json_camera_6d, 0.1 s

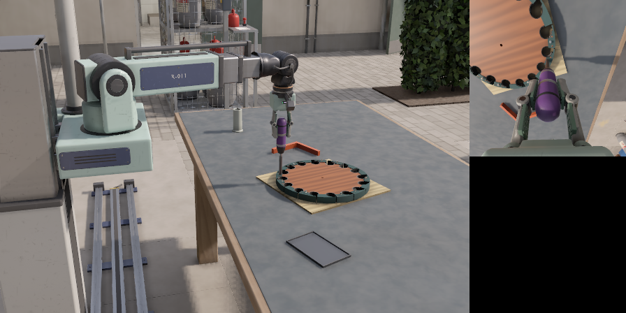R 152 -78 1692, 1 92 39, -98 9 -20, 32. Base. Camera 728, -1 -93 -37
{"arm": {"position": [0.152, -0.078, 1.692], "rotation": [0.217, 0.378, -0.900, -0.976, 0.089, -0.198], "gripper": 0.032}, "base": [0.000, 0.000, 0.000]}

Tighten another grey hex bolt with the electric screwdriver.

{"arm": {"position": [0.153, -0.078, 1.692], "rotation": [0.216, 0.378, -0.900, -0.976, 0.089, -0.197], "gripper": 0.022}, "base": [0.000, 0.000, 0.000]}
